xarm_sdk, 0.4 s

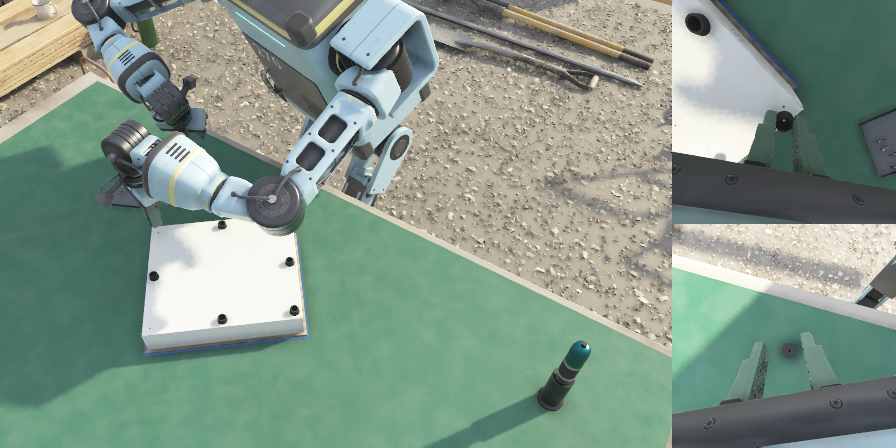R 258 -207 817, -35 -35 -87, -71 71 0, 36. L 494 29 869, 0 0 -100, 1 -100 0, 17. Base. Camera 745 915 1819, -43 -49 -76, -76 65 0
right.set_servo_cartesian([258.1, -207.0, 816.8, 179.9, -29.8, -135.1])
right.set_gripper_position(275)
left.set_servo_cartesian([494.0, 29.4, 868.6, -180.0, -0.2, 0.4])
left.set_gripper_position(135)
base.move(0.0, 0.0, 0.0)

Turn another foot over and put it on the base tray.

right.set_servo_cartesian([258.8, -207.7, 790.0, 179.8, -29.7, -134.9])
left.set_servo_cartesian([493.5, 30.5, 843.5, -180.0, -0.2, 0.3])
left.set_gripper_position(1)
